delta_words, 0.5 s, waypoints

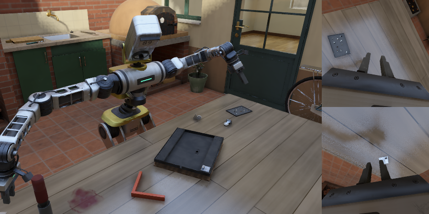R -532 680 678, -18 98 8, 1 8 -100, 23. L 468 474 1339, 55 82 -17, 0 -20 -98, 29. Base. Camera 748, 0 43 90, 100 -1 0

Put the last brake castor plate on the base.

R left 29 down 9 near 33 tipnear 5 cw 2 tipleft 4 L right 0 B500500500
